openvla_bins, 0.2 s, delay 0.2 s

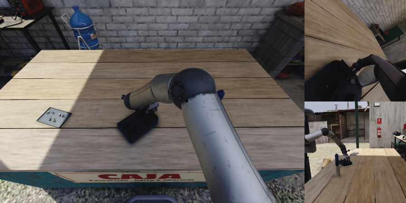R -8 51 699, 2 63 78, 77 -51 39, 15, tips 12 24 104, 20 52 106, 5 52 105, -8 36 47. Base. Head 0 50. Camera 605, 0 -64 -77

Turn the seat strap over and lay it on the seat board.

130 129 127 128 128 128 0 128 128 128 128 128 128 128 128 128 128 128 128 128 128 128 128 128
